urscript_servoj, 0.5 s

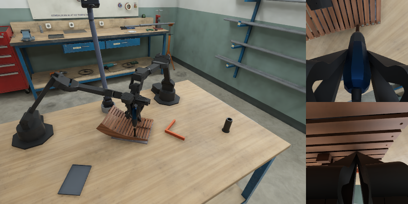R joints 75 41 70 -23 40 39, 267 125 48, 37 44 -82, -77 64 0, 0. L joints 54 28 57 0 83 1, 376 38 195, 13 -17 -98, 80 60 0, 27. Camera 1048 -253 751, -72 43 -54, 49 87 4
servoj([1.3160, 0.7071, 1.2140, -0.3957, 0.6913, 0.6780]) # right
rq_move(255) # right
servoj([0.9405, 0.4858, 0.9907, -0.0033, 1.4515, 0.0137]) # left
rq_move(149) # left

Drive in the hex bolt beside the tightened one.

servoj([1.3160, 0.7061, 1.2143, -0.3938, 0.6931, 0.6770]) # right
servoj([0.9206, 0.5062, 0.9267, 0.0013, 1.5096, -0.0157]) # left
rq_move(169) # left
